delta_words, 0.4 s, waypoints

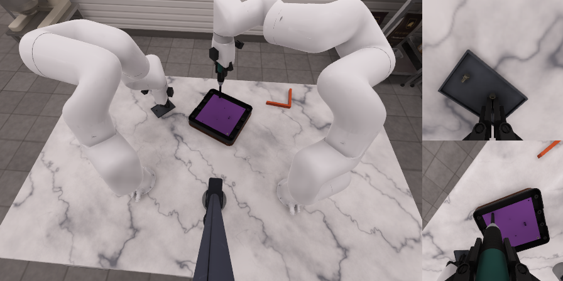R 46 559 626, 0 100 -1, 61 -1 -79, 34. L -243 759 596, 0 100 0, 17 0 99, 3. Camera 787, 0 90 44, 100 0 0

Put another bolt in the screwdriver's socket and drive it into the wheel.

R right 1 down 7 tipaway 0 close 34 L right 0 close 3
